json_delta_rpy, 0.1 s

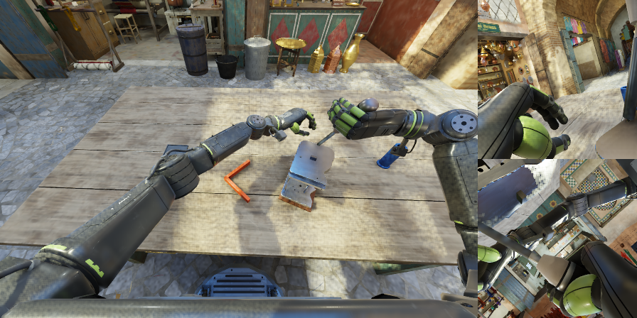R 487 -253 296, 83 56 3, -55 81 -20, 0, tips 15 42 123, 21 49 124, 5 43 122, -12 47 122, -27 48 109. L 589 -263 146, 6 -75 -66, -51 55 -66, 13, tips 15 -33 125, 24 -60 126, 6 -61 125, -10 -41 66, -21 -39 59. Base. Head 0 50. Camera 100 -3 561, 64 0 -77, 0 -100 0

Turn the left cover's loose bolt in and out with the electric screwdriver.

{}
